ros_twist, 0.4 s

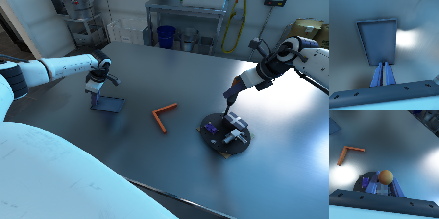R 669 71 916, 23 40 -88, 87 -50 0, 34. L 413 641 779, -17 37 -91, -90 -44 -1, 9. Base. Head 33 47. Camera 136 43 1324, 57 37 -74, 54 -84 0

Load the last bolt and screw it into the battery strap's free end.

right_twist: {linear: {x: 0.000, y: 0.000, z: 0.000}, angular: {x: 0.00, y: 0.00, z: 0.00}}
right_gripper: {position: 0.000}
left_twist: {linear: {x: -0.001, y: 0.002, z: 0.000}, angular: {x: 0.00, y: 0.00, z: 0.00}}
left_gripper: {position: 0.006}
cmd_vel: {linear: {x: 0.000, y: 0.000}, angular: {z: 0.000}}
head: {pan: 0.00, tilt: 0.00}
